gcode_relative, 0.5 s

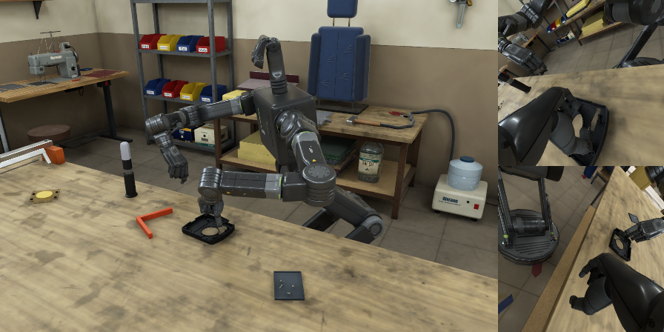R 471 5 67, 13 -16 -98, -62 75 -21, 26, tips 15 19 124, 15 75 125, 6 44 74, -10 41 66, -22 39 59. L 368 334 40, -6 0 -100, 3 100 0, 25, tips 16 -20 107, 17 -74 108, 6 -45 62, -10 -43 56, -22 -42 51. Base. Camera 549 1509 734, -22 -90 -39, -97 24 -2

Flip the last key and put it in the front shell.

T1 G91 G1 X0.0 Y0.0 Z0.0 A0.0 B0.0 C0.0 S25.8
T2 G91 G1 X-0.7 Y0.0 Z-0.6 A0.1 B0.2 C-0.2 S9.6
T2 M100 (thumb) -0.7 -0.9 0.1
